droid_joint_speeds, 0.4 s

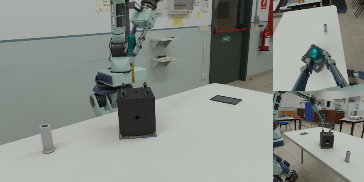R joints 34 14 29 94 137 -66 -97, 519 -235 1106, 14 -55 -82, -97 -26 0, 35. Torso joints 279. Base. Camera 1351 -810 1216, -79 55 -28, 59 81 -5

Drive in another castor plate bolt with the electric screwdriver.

[-0.18, 0.14, 0.04, -0.10, -0.09, -0.12, 0.20, 0.82, 0.000, 0.000, 0.000, 0.000]
